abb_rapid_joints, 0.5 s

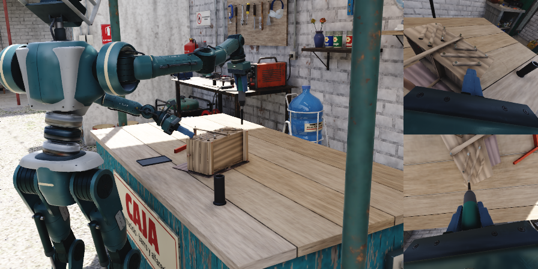R joints 90 44 -71 41 -109 94 -149, 607 -491 344, 13 -9 -99, 58 82 0, 32. L joints 66 -12 -102 62 -94 12 -17, 421 -312 169, 12 -88 -47, -99 -13 -1, 0. Torso joints 469. Base. Camera -1197 -972 599, 91 34 -24, 35 -94 -3
T_ROB_R: MoveAbsJ [90.1,43.9,-71.4,41.3,-109.2,93.9,-149.4], vmax, fine, tool0;
T_ROB_R: g_MoveTo 32.0;
T_ROB_L: MoveAbsJ [65.7,-11.8,-101.6,61.6,-93.6,12.1,-16.7], vmax, fine, tool0;
T_ROB_L: g_MoveTo 0.0;
Set_torso [468.5];
Set_base [0.0,0.0,0.0];

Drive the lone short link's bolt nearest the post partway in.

T_ROB_R: MoveAbsJ [88.9,45.1,-71.4,43.7,-108.9,93.4,-148.2], vmax, fine, tool0;
T_ROB_R: g_MoveTo 0.0;
T_ROB_L: MoveAbsJ [65.7,-11.9,-101.7,61.5,-93.7,12.2,-16.6], vmax, fine, tool0;
Set_base [0.2,0.1,0.0];
